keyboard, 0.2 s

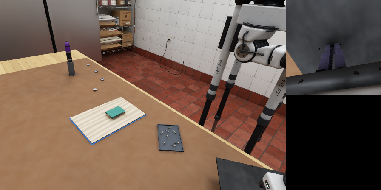R 333 438 192, 0 100 0, 97 0 -24, 7. Base. Camera 529, 3 52 85, 100 -6 0

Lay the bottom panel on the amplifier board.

> r10 x7
